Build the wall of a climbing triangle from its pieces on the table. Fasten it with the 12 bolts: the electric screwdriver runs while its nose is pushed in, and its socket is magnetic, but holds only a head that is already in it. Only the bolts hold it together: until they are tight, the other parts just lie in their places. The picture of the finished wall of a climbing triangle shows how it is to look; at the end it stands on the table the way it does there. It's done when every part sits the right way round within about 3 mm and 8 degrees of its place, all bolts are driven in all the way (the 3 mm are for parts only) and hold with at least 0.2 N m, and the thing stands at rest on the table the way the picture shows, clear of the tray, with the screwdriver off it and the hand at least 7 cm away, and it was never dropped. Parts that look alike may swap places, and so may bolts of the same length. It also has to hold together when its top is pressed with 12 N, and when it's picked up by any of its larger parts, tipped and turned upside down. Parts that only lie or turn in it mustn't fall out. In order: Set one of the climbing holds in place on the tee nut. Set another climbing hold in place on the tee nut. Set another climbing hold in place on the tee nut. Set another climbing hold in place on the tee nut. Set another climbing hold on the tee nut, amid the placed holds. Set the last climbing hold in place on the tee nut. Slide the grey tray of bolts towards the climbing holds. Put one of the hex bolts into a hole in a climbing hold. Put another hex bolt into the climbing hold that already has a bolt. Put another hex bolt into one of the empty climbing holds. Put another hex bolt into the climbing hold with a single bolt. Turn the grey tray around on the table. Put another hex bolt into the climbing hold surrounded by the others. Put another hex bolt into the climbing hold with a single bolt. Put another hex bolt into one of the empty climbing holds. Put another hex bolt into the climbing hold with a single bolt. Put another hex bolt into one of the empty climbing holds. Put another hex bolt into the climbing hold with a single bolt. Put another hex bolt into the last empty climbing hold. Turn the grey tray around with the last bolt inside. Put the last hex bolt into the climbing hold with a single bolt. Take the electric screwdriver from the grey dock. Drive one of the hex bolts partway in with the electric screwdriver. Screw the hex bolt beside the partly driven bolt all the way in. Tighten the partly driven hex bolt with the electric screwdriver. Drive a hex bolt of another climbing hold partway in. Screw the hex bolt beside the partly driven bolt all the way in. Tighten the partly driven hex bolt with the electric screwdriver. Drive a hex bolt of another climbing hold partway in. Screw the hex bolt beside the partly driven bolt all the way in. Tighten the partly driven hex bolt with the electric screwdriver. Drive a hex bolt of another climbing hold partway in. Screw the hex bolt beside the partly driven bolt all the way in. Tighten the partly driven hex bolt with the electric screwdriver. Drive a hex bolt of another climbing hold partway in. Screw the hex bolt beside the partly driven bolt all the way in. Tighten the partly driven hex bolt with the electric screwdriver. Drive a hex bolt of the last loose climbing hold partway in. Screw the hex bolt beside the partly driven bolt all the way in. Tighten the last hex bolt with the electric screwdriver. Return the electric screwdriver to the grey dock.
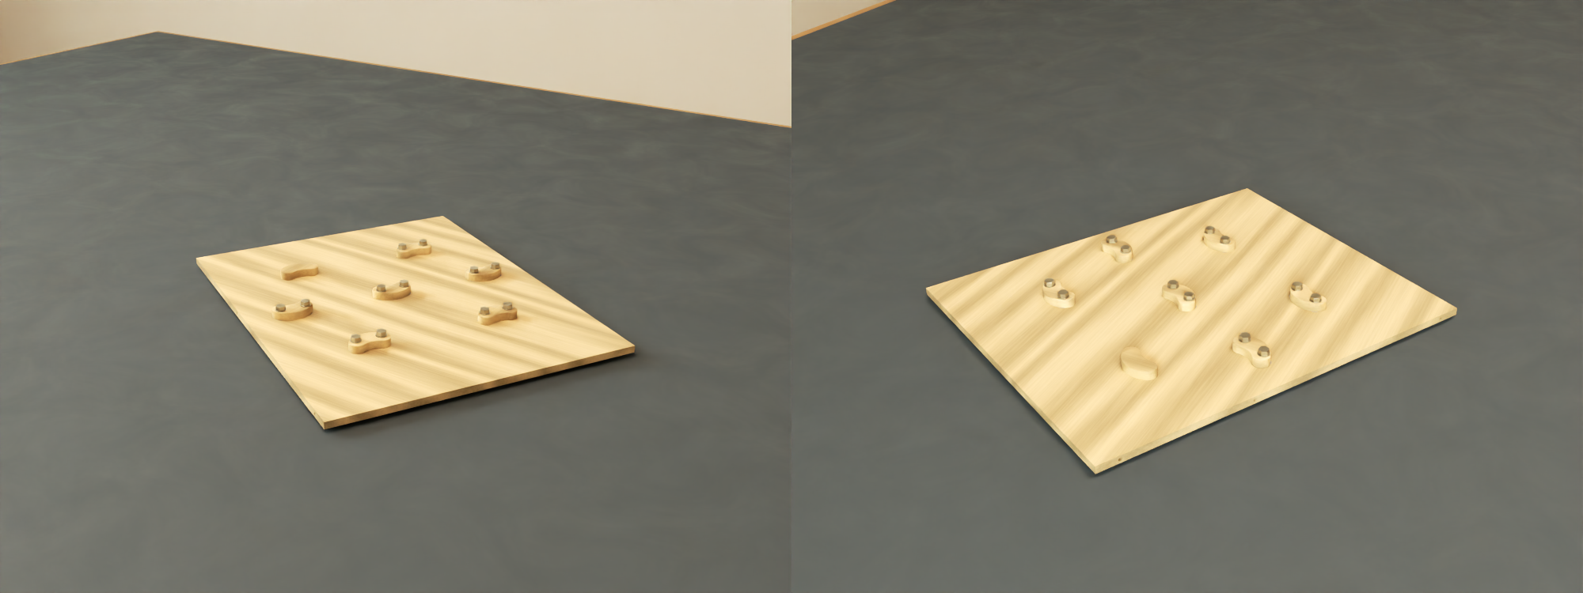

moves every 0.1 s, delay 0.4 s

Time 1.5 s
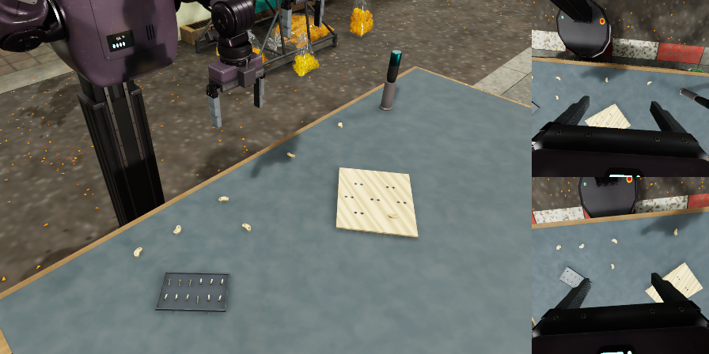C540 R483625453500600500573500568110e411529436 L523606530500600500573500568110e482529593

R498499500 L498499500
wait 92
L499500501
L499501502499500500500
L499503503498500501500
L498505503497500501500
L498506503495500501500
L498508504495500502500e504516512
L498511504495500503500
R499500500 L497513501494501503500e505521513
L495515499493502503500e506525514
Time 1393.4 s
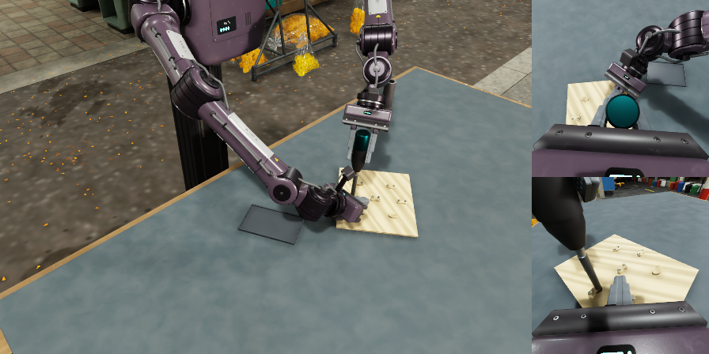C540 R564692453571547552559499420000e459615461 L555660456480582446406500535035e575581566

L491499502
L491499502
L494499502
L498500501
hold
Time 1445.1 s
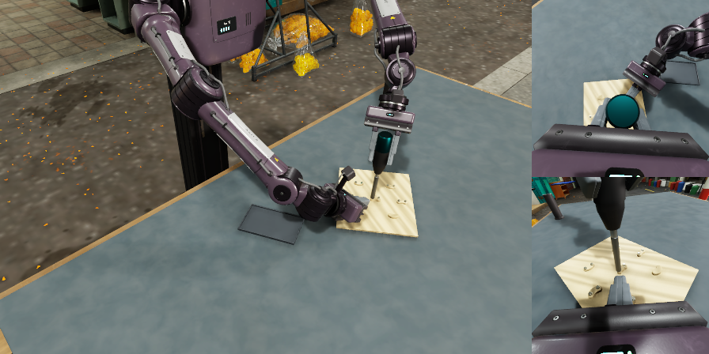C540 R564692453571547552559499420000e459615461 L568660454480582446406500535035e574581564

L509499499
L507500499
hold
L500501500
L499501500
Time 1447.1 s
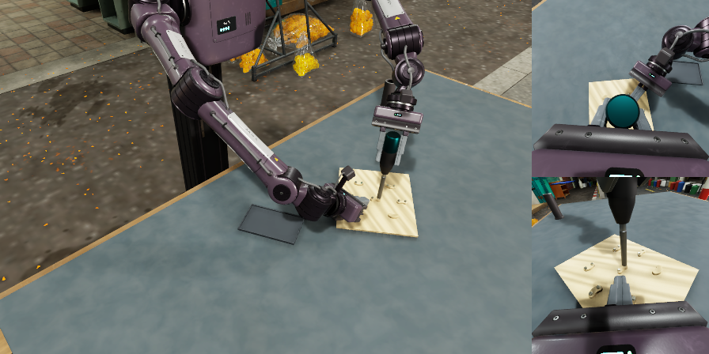C540 R564692453571547552559499419000e459615461 L572660453480582446406500535035e573582563

L499505501
hold
hold
hold
hold
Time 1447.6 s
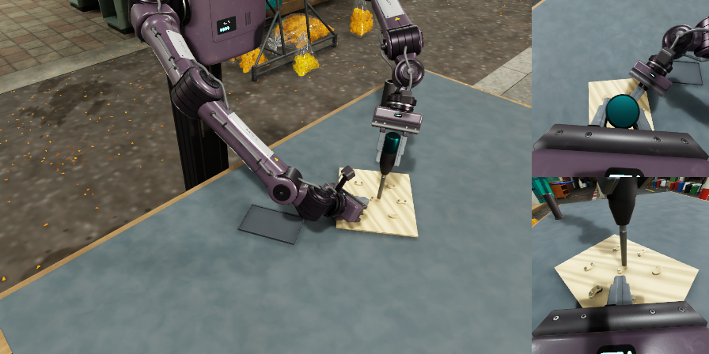C540 R564692453571547552559499419000e459615461 L572660453480582446406500535035e573582563

hold
hold
hold
hold
hold
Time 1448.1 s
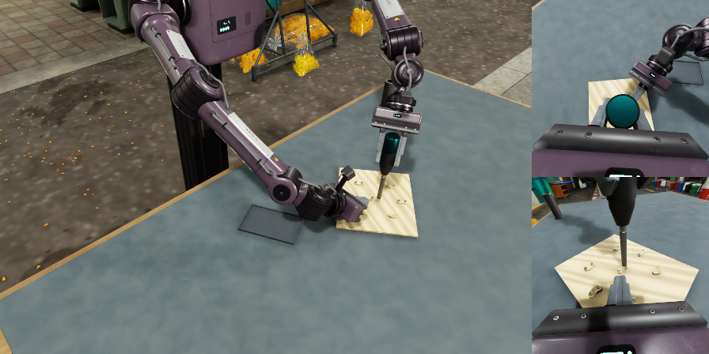C540 R564692453571547552559499419000e459615461 L572660453480582446406500535035e573582563

L499504501
hold
hold
L499504500
hold
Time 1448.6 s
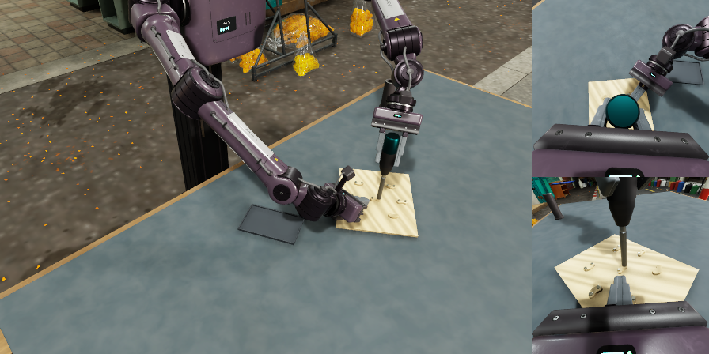C540 R564692453571547552559499419000e459615461 L572660453480582446406500535035e573582563

L499505501
hold
L500504501
hold
hold
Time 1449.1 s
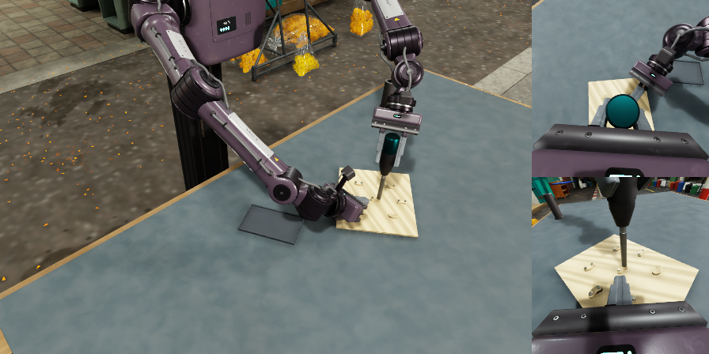C540 R564692453571547552559499419000e459615461 L572661453480582447406500535035e573582562

hold
hold
hold
hold
hold
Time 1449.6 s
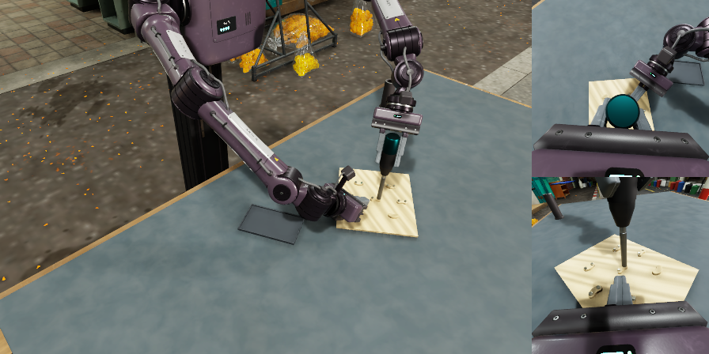C540 R564692453571547552559499419000e459615461 L572661453480582446406500534035e573582563

hold
L499500500
L499497500
hold
hold
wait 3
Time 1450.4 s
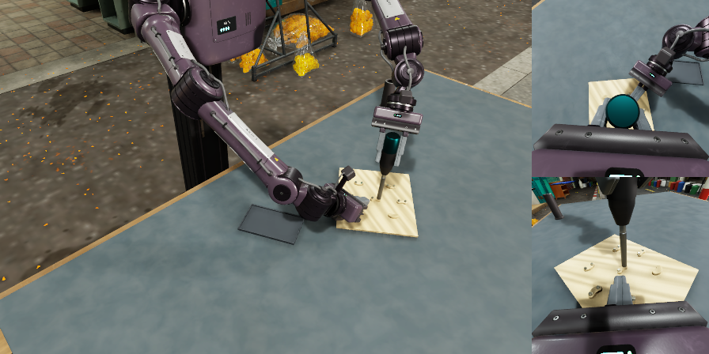C540 R564692453571547552559499420000e459615461 L572660453480582447406500535035e573582562

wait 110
L499497501
L499492501
L499488501
L499485501
L499490501
hold
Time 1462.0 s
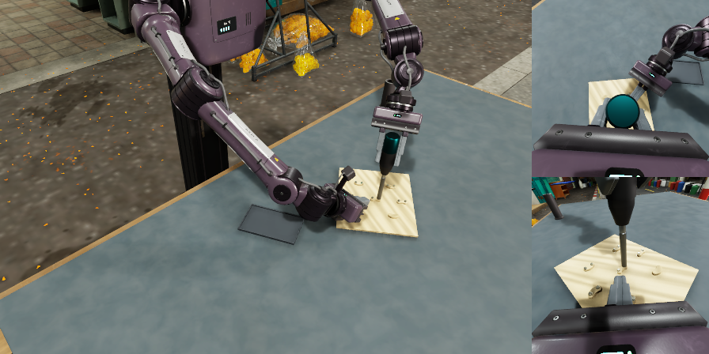C540 R564692453571547552559499420000e459615461 L572660453480582446406500535035e573581563

hold
hold
hold
hold
hold
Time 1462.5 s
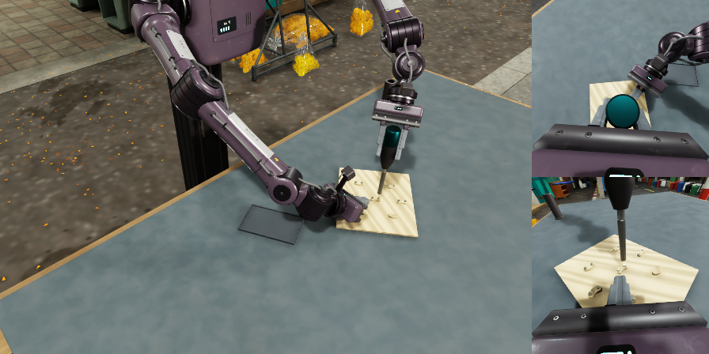C540 R564692453571547552559499420000e459615461 L572655453480582446406500535035e573579564

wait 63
R497503502 L500496501
R497498502 L501490502
R495490500 L500480502
R491479497 L498468502
R483471492 L496460502
R476469487 L497458501
R473469482500499500540 L499466500
R473467480 L500477500
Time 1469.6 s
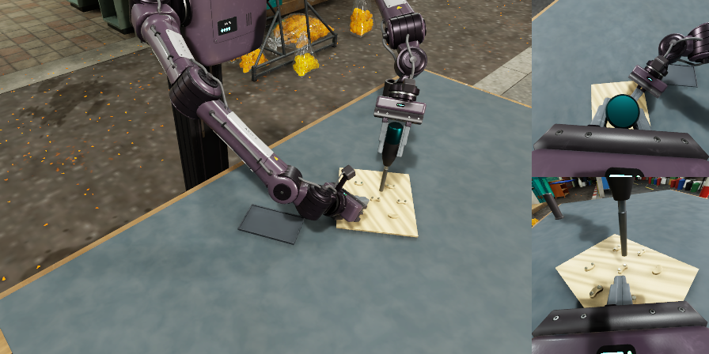C540 R564690453571548552559500419000e458612459 L572652453480582446406500535035e574577565

R473466481 L500488501
R472466481 L499495502
R473468483
R476473486
R481479489 L500498502
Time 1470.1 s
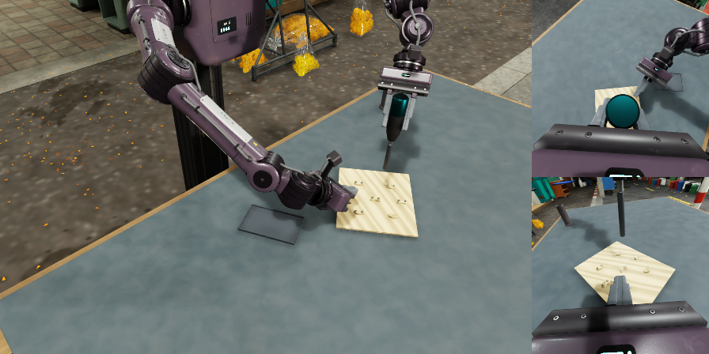C540 R552674444571548552559500420003e445598450 L572633452480582446406500535035e572569566

R488486493
R494492498
R498496500
hold
hold
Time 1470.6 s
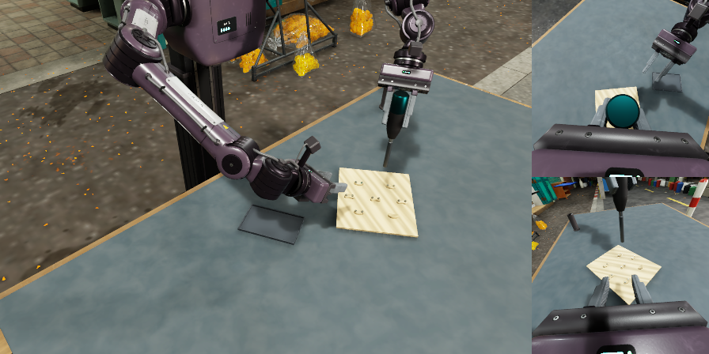C540 R538659435571548552559500420040e432586447 L571632453480582446406500535035e572568566

hold
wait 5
B500500502
B500500510
B500500523
R500499502 B500500537
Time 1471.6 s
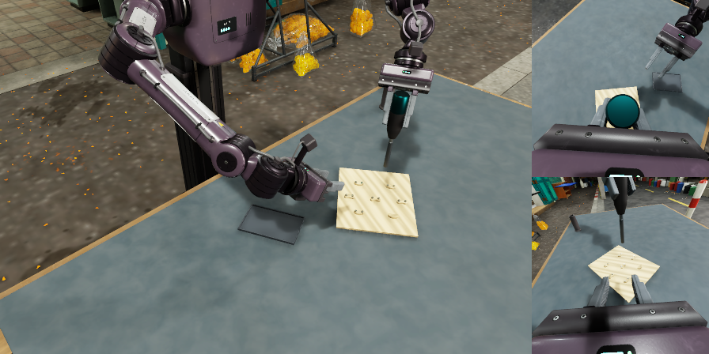C540 R537657434570548552560500420040e431585447 L572632452480582447406500535035e572568566

B500501550
B500501560
B499501567
B499501571
B500501572
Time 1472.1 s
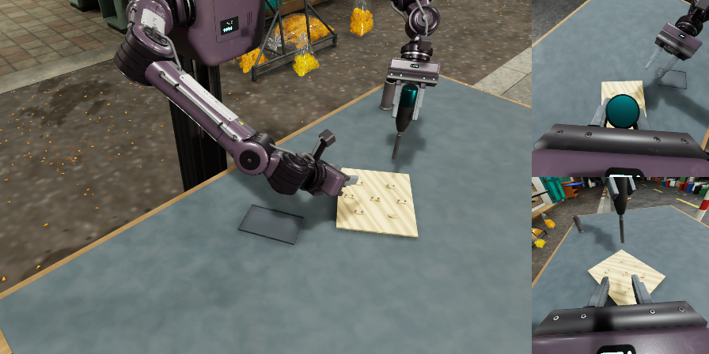C540 R548657441566548558566500425040e439585446 L581632463485582445404500527035e572568574

B500501569
L499499501 B499501564
B499501556
B500500545
B500500532
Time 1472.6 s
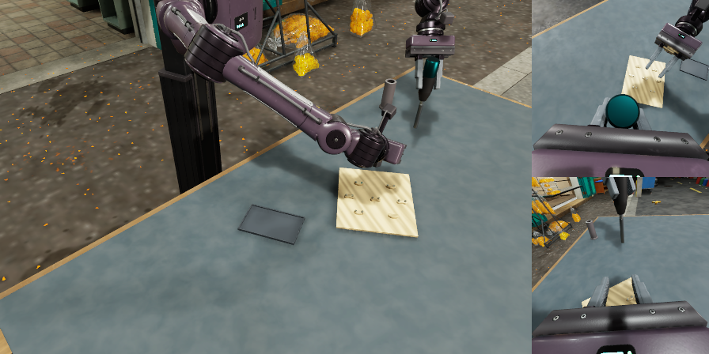C540 R580657471548548573584500445040e472585447 L606632501500582443400500501035e569568604

B500500518
hold
hold
hold
hold
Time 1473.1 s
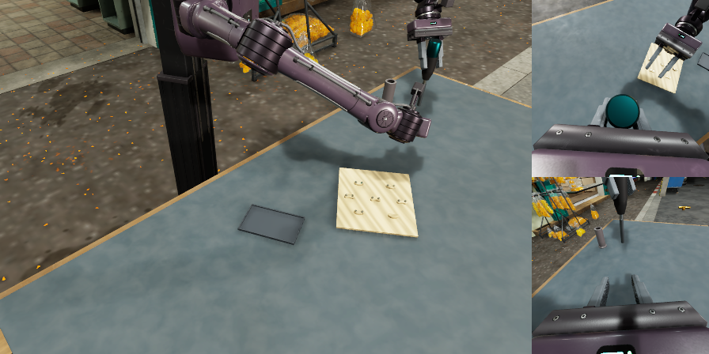C540 R596657495535548580592500461040e496585453 L616632529509582443401500483035e560568626

hold
hold
hold
hold
hold
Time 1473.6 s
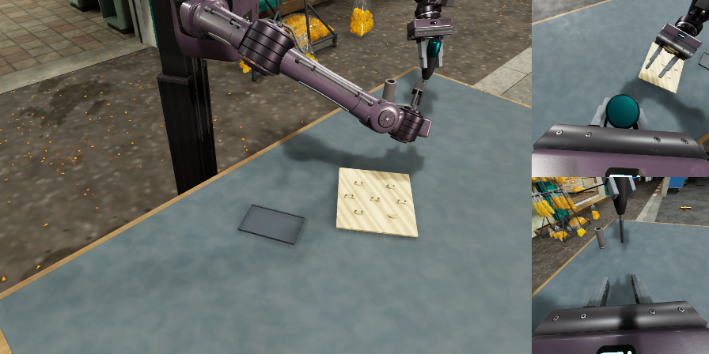C540 R596657495534548581592500461040e497585453 L616633529510582444401500483035e560568627

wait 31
L498498505
L497498510
L495498519
L493498529
L492498538499499500500
L491498544
L491498547
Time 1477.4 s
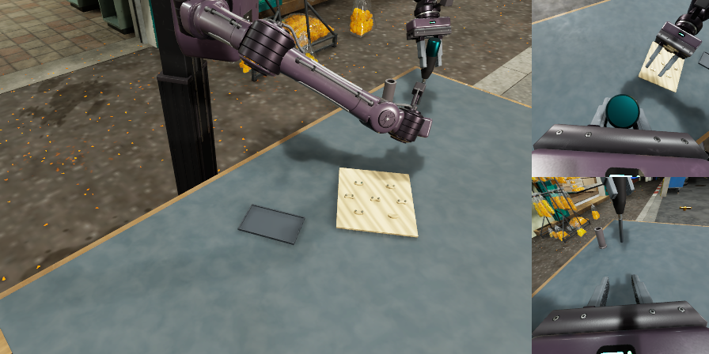C540 R596657495534548581592500461040e497585453 L616633530510582444401500483035e560568629

L491499547500499501500
L491499546
L492499546
L493499542500500500500
L492500536
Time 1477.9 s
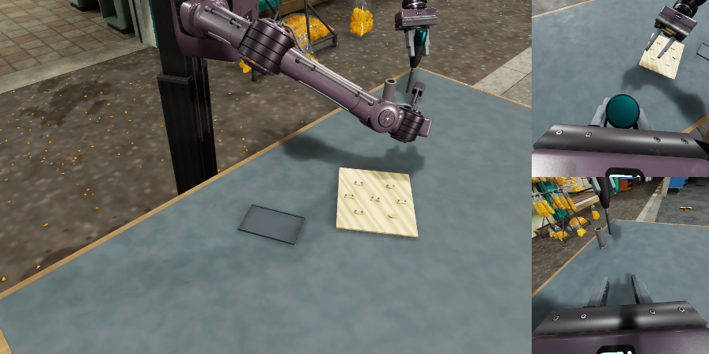C540 R596657495534548581592500461040e497585453 L612632551511582443402500482035e555569649

L493500526
L495499517500499500500
L497499508
hold
hold
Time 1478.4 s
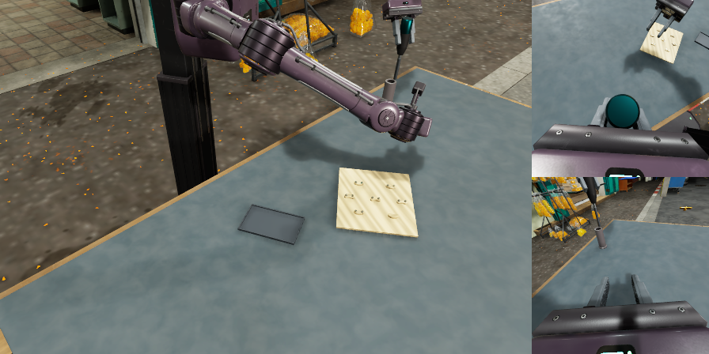C540 R596657495534548580592500461040e497586453 L608633574511581443402500481035e546571667

hold
hold
hold
hold
hold
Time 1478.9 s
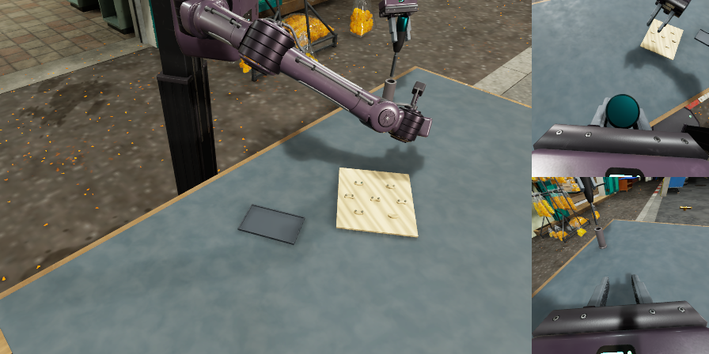C540 R596657495534548580592500461040e497586453 L607633579511581443402500480035e543572670

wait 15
L498499500
L499503500
L500508501
L499513501
L498517500e504502496
L497522499
L497526500
L497528501
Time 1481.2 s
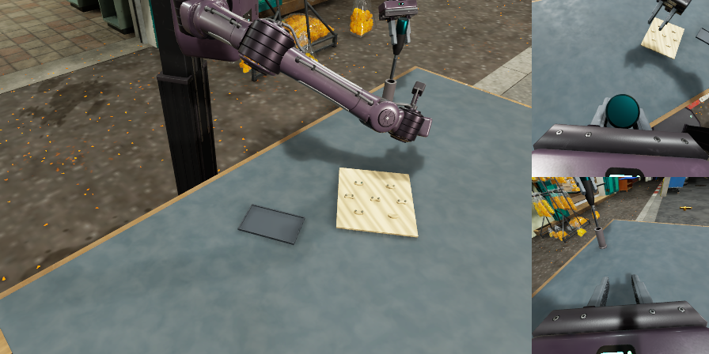C540 R596657495534548580592500461040e497586453 L608637579511581443402500480035e544574670

L498526501
L499522501
L500518501
L500513501
L499508501
